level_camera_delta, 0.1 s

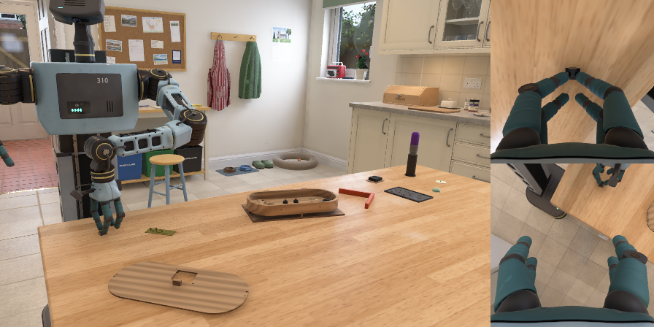R -598 228 857, 17 94 30, 87 0 -49, 112, tips 19 -66 131, 19 66 131, -19 66 131, -19 -66 131. L -378 444 1004, 3 100 3, -74 0 67, 9, tips 19 13 131, 19 -13 131, -19 -13 131, -19 13 131. Base. Camera 1228, 1 25 97, 100 -2 0

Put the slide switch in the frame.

R500500500500500500500t500500500i500500500m500500500r500500500 L499503501500500500499t500500500i500500501m500500500r500500500 B500500500
